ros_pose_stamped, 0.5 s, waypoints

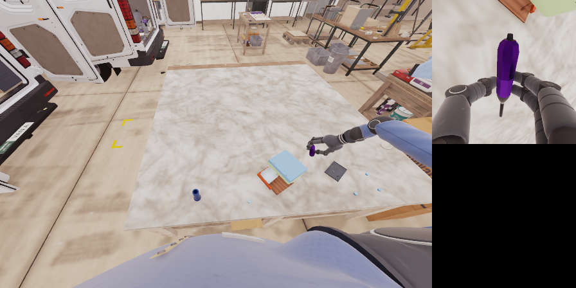R 673 -711 155, 31 30 -90, 60 68 43, 22, tips 0 -22 176, 15 21 177, -15 24 177. Base. Head -4 51. Camera 130 -17 954, 62 -4 -78, -7 -100 -1
pose: {position: {x: 0.6732, y: -0.7109, z: 0.1554}, orientation: {x: 0.349, y: 0.911, z: 0.199, w: 0.097}}
gripper: {position: 0.0218}
thumb: {thumb_x: 0.0000, thumb_y: -0.0220, thumb_z: 0.1757}
index: {index_x: 0.0152, index_y: 0.0211, index_z: 0.1773}
middle: {middle_x: -0.0152, middle_y: 0.0235, middle_z: 0.1769}
base: {forward: 0.0000, left: 0.0000, turn_left: 0.000}
head: {pan: -0.066, tilt: 0.896}

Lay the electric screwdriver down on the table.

pose: {position: {x: 0.6890, y: -0.7834, z: 0.0737}, orientation: {x: 0.260, y: 0.957, z: 0.011, w: 0.130}}
gripper: {position: 0.0071}
thumb: {thumb_x: 0.0000, thumb_y: 0.0054, thumb_z: 0.1631}
index: {index_x: 0.0152, index_y: 0.0013, index_z: 0.1698}
middle: {middle_x: -0.0152, middle_y: 0.0001, middle_z: 0.1679}
